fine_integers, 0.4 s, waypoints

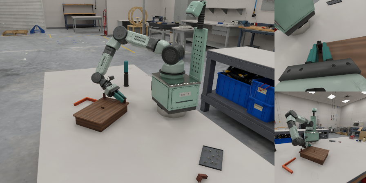R 306 -101 89, -57 66 -50, 75 66 1, 19. Camera 673 1123 659, -33 -87 -37, -94 35 1
30566,-10116,8879,-8769,-19444,-5175,1891

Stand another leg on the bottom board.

30721,-11862,10642,-8782,-19462,-5169,1891
